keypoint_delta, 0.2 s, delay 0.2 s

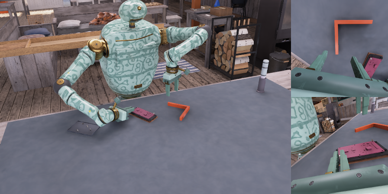R -113 706 1198, 63 24 74, 76 -1 -65, 6. L 121 639 1264, 0 100 1, -65 0 -76, 68. Base. Camera 1503, -2 47 88, 100 5 0

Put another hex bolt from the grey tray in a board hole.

R500502500503500497496500503 L500500500497500497503500503 B500500500
